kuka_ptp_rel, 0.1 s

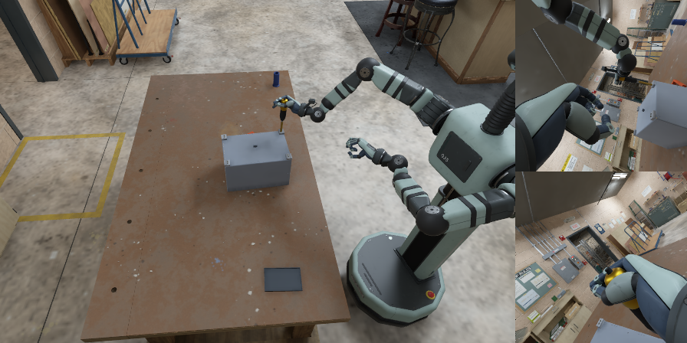R joints 123 50 -15 86 -40 66 45, 574 -593 379, 99 1 12, 0 -100 9, 0, tips 13 34 101, 18 37 103, 4 30 100, -10 38 102. L joints 79 -3 68 108 -37 54 -143, 392 -255 337, 67 -47 -57, -8 72 -69, 6, tips 14 -26 91, 15 -53 92, 5 -37 62, -9 -34 55. Torso joints 818. Base. Camera 1037 507 1251, -22 -63 -75, -95 33 0

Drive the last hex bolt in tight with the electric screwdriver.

L: GRIP(5.9)
